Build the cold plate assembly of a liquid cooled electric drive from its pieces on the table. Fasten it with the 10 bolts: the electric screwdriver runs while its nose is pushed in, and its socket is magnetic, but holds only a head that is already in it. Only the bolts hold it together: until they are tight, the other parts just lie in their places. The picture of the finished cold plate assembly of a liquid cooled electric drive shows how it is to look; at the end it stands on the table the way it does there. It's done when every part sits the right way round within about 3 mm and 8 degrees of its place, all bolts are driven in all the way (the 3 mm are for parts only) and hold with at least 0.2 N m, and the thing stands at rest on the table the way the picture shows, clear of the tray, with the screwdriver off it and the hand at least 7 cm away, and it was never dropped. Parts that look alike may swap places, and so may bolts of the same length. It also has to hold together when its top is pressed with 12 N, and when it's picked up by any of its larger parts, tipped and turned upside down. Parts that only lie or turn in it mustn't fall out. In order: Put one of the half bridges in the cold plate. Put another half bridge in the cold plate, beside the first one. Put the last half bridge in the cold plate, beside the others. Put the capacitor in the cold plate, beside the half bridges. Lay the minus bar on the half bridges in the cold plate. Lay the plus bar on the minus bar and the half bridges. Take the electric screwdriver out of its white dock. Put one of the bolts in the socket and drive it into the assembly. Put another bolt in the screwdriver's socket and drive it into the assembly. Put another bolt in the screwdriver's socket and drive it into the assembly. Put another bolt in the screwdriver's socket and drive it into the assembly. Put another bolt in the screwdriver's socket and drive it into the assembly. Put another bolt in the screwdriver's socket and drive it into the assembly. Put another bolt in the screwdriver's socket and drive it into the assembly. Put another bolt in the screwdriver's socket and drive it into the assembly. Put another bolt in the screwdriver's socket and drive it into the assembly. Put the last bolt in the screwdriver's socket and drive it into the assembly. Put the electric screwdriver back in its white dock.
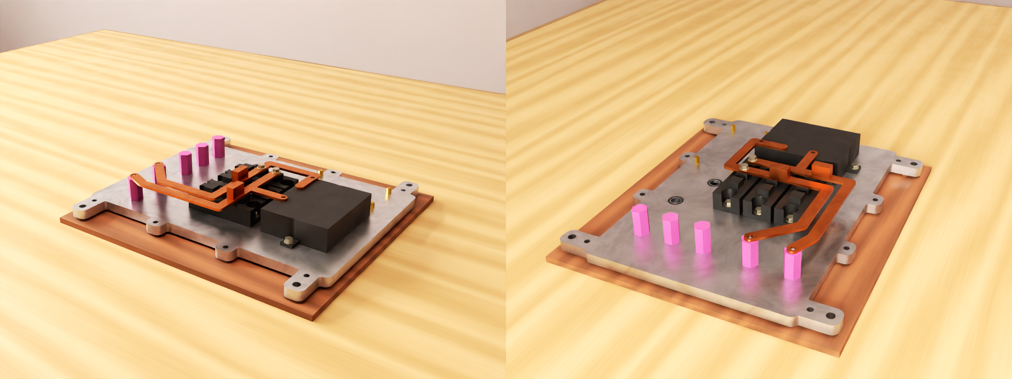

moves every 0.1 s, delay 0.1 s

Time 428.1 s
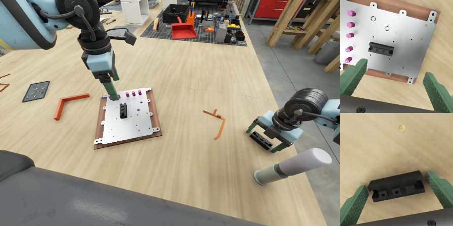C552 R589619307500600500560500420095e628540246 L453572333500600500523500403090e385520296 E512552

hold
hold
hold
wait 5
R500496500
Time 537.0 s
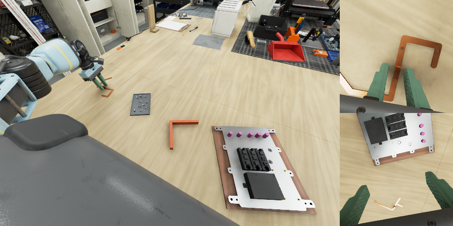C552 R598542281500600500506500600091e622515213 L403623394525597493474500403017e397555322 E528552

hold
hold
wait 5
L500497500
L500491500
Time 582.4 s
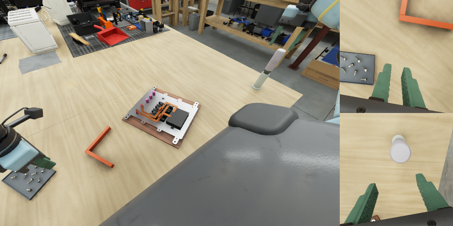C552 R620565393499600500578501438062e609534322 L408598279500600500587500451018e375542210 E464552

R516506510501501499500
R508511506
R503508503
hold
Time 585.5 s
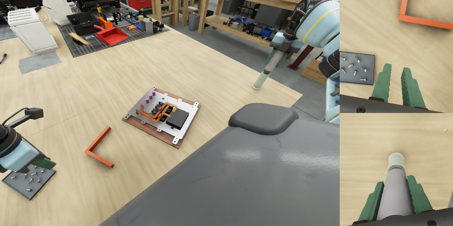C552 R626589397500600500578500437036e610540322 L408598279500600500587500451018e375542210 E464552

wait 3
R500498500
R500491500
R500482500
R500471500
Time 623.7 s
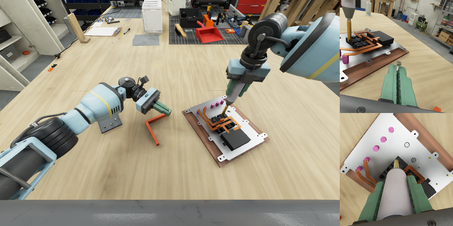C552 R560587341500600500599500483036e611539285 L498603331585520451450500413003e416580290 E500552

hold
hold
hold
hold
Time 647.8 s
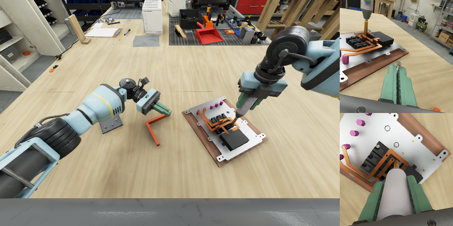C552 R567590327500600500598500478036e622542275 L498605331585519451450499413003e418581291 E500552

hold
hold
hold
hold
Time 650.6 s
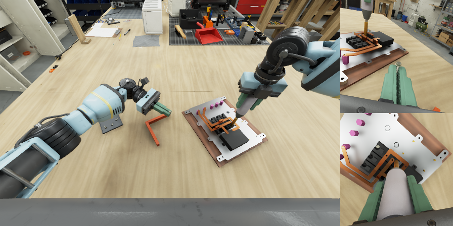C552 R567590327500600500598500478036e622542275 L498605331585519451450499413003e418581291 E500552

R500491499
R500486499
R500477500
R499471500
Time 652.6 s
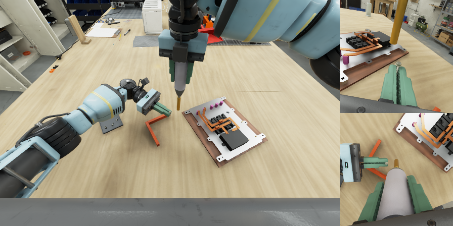C552 R502563331500600500597500475036e569524300 L498606332585519451450499413003e418580291 E500552

R489504501
R496504500
R499503500
hold
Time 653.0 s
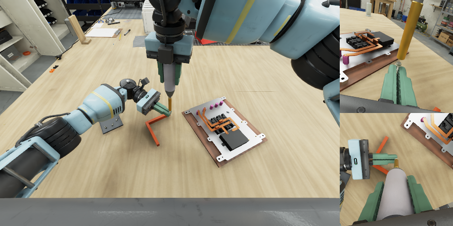C552 R498565332500600500597500474036e566524300 L498606332585519451450499413003e418580291 E500552

hold
hold
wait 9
L500499500
L500498500
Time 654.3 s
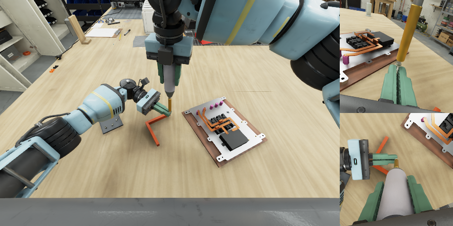C552 R498565332500600500597500474036e566525300 L498606332585519451450499413003e418580291 E500552

L500496500
L500496500
L500496499
L500496499500504500500
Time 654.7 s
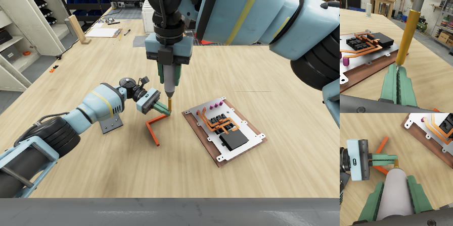C552 R498565332500600500597500474036e566525300 L498604332585519451450499414003e417580291 E500552

L500497500500508500500
L501498500500510500500
L500500500500509500500
R500499499500500501500 L500500500500506500500
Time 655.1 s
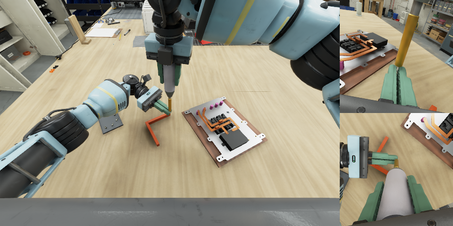C552 R498565332501600500597499474036e566524300 L498604332578519441440499420003e427576294 E500552

Le504500502
Re500498499
Le498502500
Re500498500 L500498500
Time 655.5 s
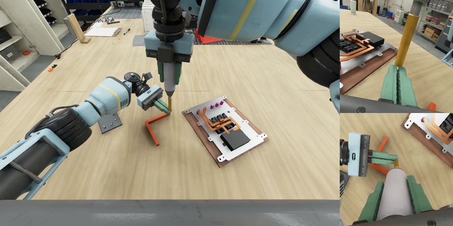C552 R498563331500600500597500474036e567521299 L498602331577519439438499422003e427575294 E500552

hold
hold
hold
hold
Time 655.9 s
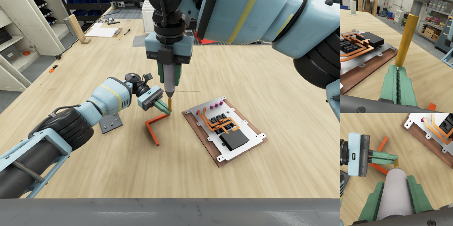C552 R498565332500600500597500474036e567523300 L498603331577519439438499422003e429575295 E500552

hold
hold
hold
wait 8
L500500500500500500515
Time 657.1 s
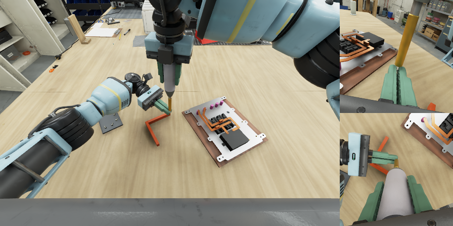C552 R498565332500600500597500474036e566523300 L498603331577519439438499422003e429575295 E500552

L500500500500500500509
hold
hold
hold
L495501503
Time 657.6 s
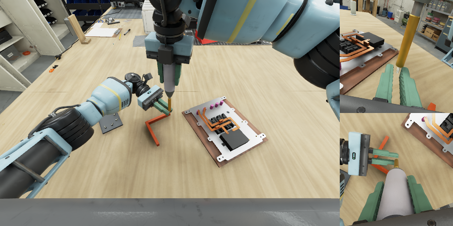C552 R498565331500600500597500474036e567523300 L498603331577519439438499422012e429575295 E500552

R501499500 L487502508502500500500
R507500499 L475505508511502502500
R515500498 L464508505523505505500
R526501497 L455510502531508507500
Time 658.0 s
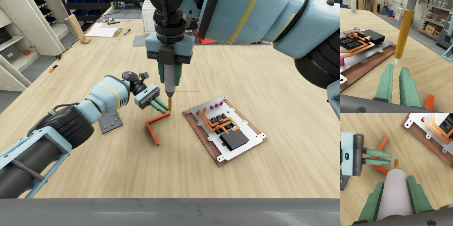C552 R501565331500600500597500474036e570524299 L488605334574532441435510424012e423572295 E500552

R537502495 L452509501535511508504
R545502494 L452510501535514509500
R548502493 L454510501534516510497
R548502493 L453510502532518511500
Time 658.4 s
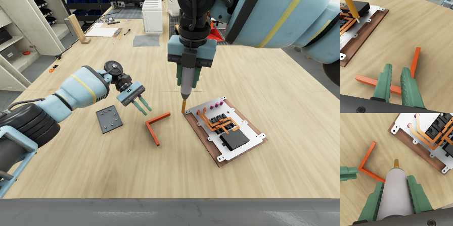C552 R516566329500600501597501474036e587526296 L470609335560564452422533446015e402567291 E500552

R548502494 L452509502531520513500
R549503495 L453509502529522514500
R550504494 L453509502527523515500
R548504494e537503477 L453510502524524517500e474485485
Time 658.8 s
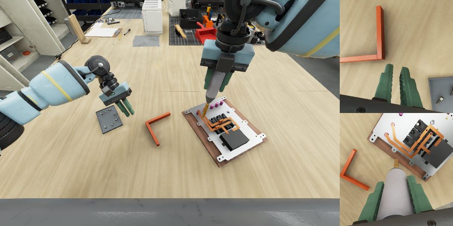C552 R540568326499600500597501474036e605529288 L447614336529593477404529495013e387561285 E500552

R545504494 L454512501522524518500
R539507495 L462517501517520516500
R532512497 L472522501512515513500
R520517499 L485522500506509508500
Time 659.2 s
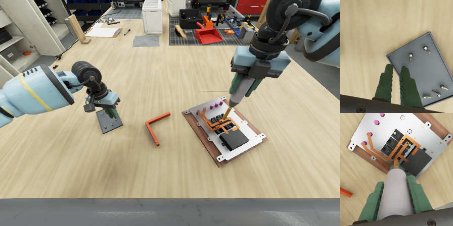C552 R557572324500600500597500474036e618532279 L431621337503600498404503529013e380558279 E500552

R509521500 L494519499
R502522500 L499512500
R500520499 L500505500500500500500
R500515500
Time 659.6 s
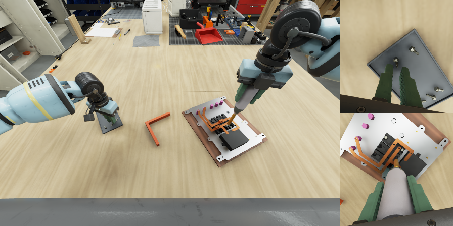C552 R560581324500600500597500474036e620536277 L429626337500600500405500532013e380560279 E500552

R500509500
R499504501
R499503500
hold
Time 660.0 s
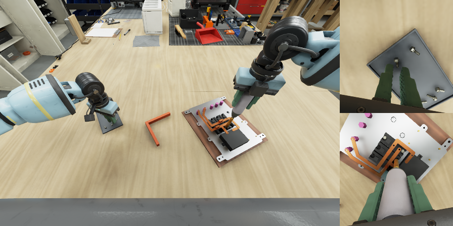C552 R560585324500600500597500474036e620538277 L429626336500600500405500532013e380560279 E500552

hold
hold
hold
hold
hold
hold
hold
R500499500
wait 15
R501500500 L500501500
R501502499 L500503500
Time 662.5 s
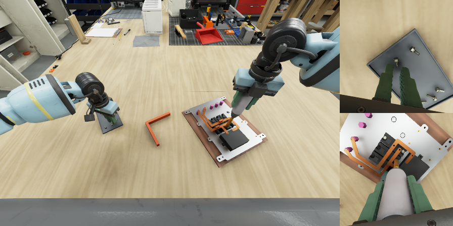C552 R560586324500600500597500474036e620538277 L429627337500600500405500532013e380560279 E500552

R501503499 L500505499500499500500
R500502500 L500505500
R500501500 L499505500500499500500
L499505500
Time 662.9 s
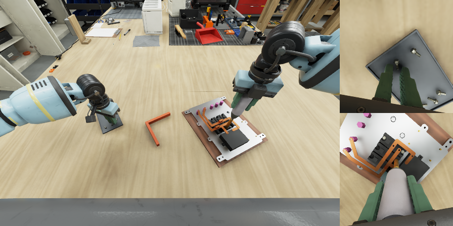C552 R560587324500600500597500474036e620539277 L429629336500600500405500531013e380561279 E500552

L499504500
L500502500
hold
L500501500500499500487
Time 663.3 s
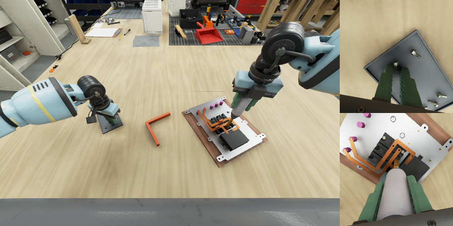C552 R560587324500600500597500474036e620539277 L429630337500600500405500530013e380562279 E500552

hold
L500501500500500500500
hold
hold
hold
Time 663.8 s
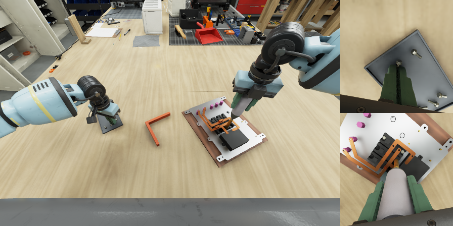C552 R560587324500600500597500474036e620539277 L429630337500600500405500530003e380562279 E500552

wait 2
L500499500
L500495500
L500490500
L500488500
L500489499
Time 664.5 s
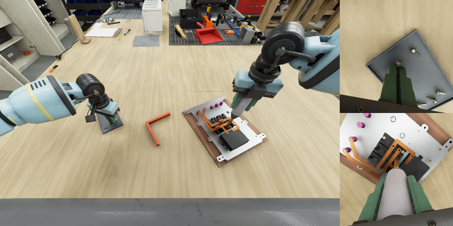C552 R560587324500600500597500474036e620539277 L429626337500600500405500530003e380560279 E500552

hold
L500498500
hold
hold
hold
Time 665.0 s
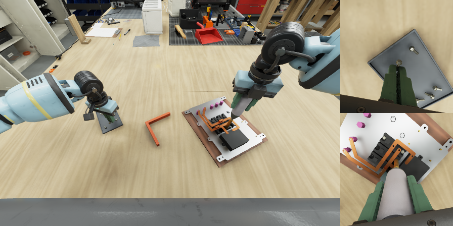C552 R560587324500600500597500474036e620539277 L429625336500600500405500530003e379560279 E500552

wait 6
L500499500
R500500500 L501493500
R500502500 L503486500499498498500
R500503499 L512483500495491493500
R500502499 L525484500490484487500
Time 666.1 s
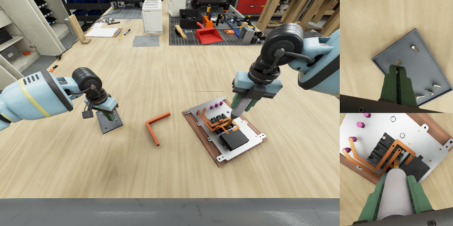C552 R560588324500600500597500474036e620539277 L433619336507600495403508521003e380558279 E500552

R500502500 L535488500486479482500
R500503500 L540492500483476481500
R500504500 L542495500480476482500
R500505500 L543495499478477483500e519512511
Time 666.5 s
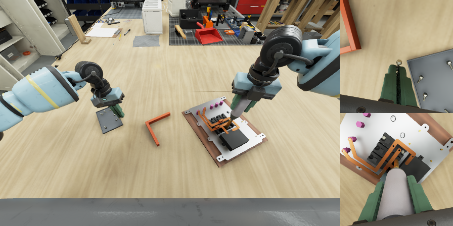C552 R560589324500600500597500474036e621540277 L448616337534592479406532487003e387563284 E500552

R500506500e500499500 L542495498476478484500
L542494498475479485500
R500504500 L542494498473481486500
R500505500 L542496498471483486500
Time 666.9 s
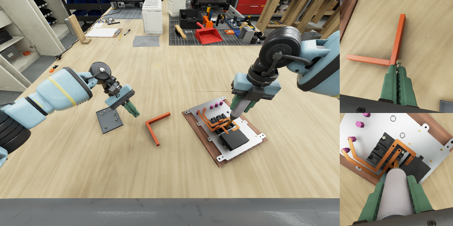C552 R560589324500600500597500474036e620539277 L469613335565566461428536441003e396569288 E500552

R500505500 L543495498470484487500
L544494497469486488500
L544494497469489490500
R500505500 L542494496471492491500
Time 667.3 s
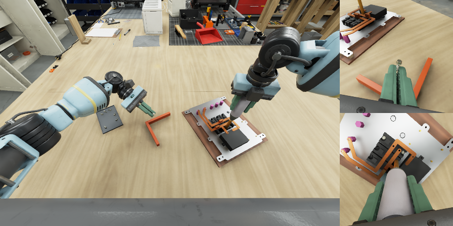C552 R560589324500600500597500474036e620539277 L488610334581533452446513417003e411577291 E500552

L535493495477495493500
L527493495485496495500
L517495496493498498500
L509496497
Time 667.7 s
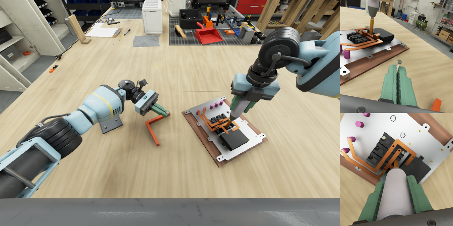C552 R560590324500600500597500474036e620539277 L497608332585519451450500413003e419581291 E500552

L503495499
L500495500
R501505500
L500499500
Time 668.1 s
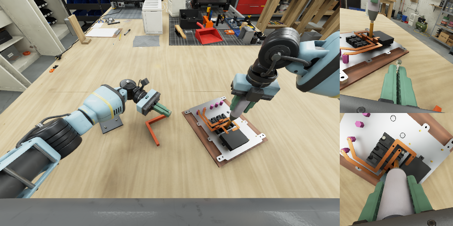C552 R560590324500600500597500474036e620539277 L498606332585519451450500413003e418581291 E500552

hold
R500504500
hold
R500505501
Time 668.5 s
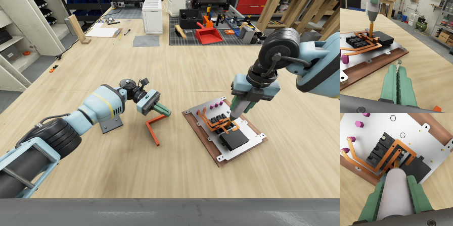C552 R560590324500600500597500474036e620539277 L498606331585519451450500413003e418581291 E500552

hold
hold
hold
R500504500
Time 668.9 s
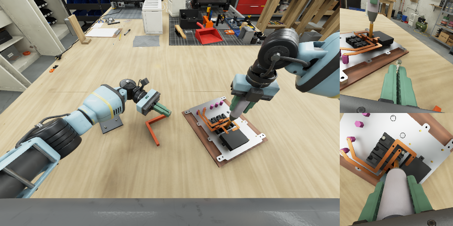C552 R560590324500600500597500474036e620540277 L498606331585519451450500413003e418581291 E500552

hold
hold
hold
hold
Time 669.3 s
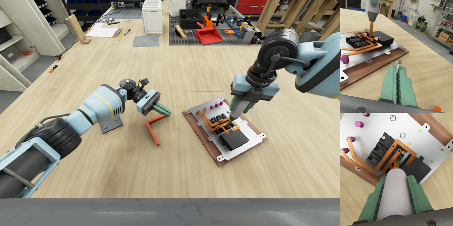C552 R560590324500600500597500475036e620540277 L498606331585519451450500413003e418581291 E500552

hold
hold
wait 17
R500499501
R500493501
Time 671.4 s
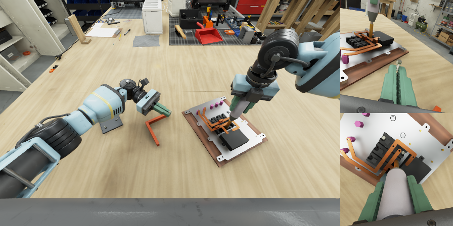C552 R560590324500600500597500474036e620539277 L498606331585519451450500413003e418581291 E500552

R500487501
R500479500501500500500
R499473499
R498469499
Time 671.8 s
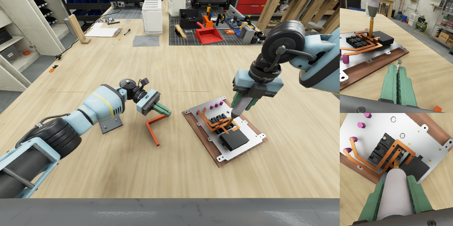C552 R560584324500600500597500474036e620537277 L498606331585519451450500413003e418581290 E500552

R486470501
R472475503
R460481505e471486523
R454485506
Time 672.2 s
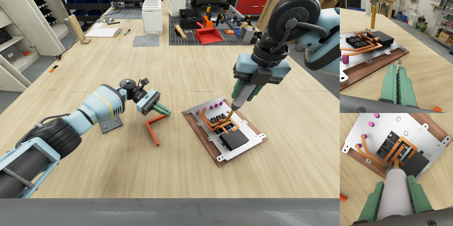C552 R552573325500600500597500474036e612531283 L498606331585519451450500414003e418581291 E500552

R452488505500501500500
R452488505
R451488506
R450488506
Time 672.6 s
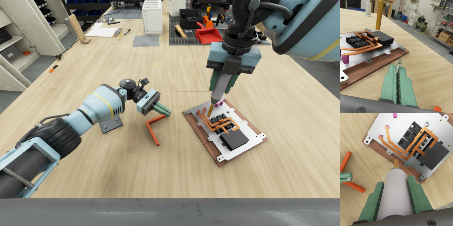C552 R531567327500600500596500474036e595527293 L498606331585519451450500414003e418581290 E500552

R451489506
R452489505
R455491504
R459495503
